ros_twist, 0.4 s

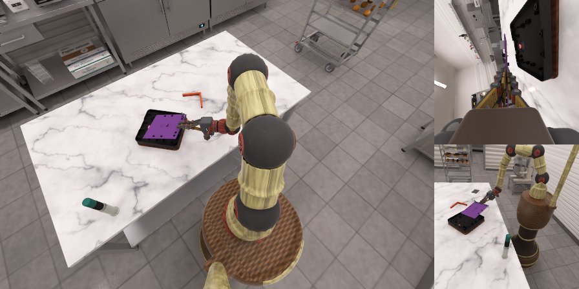R 591 -56 167, 73 65 -21, -28 0 -96, 1. Base. Camera 28 148 990, 38 -30 -88, -62 -78 0

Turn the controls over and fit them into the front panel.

twist: {linear: {x: -0.003, y: -0.002, z: 0.065}, angular: {x: 0.62, y: 0.57, z: -0.17}}
gripper: {position: 0.000}
cmd_vel: {linear: {x: 0.000, y: 0.000}, angular: {z: 0.000}}
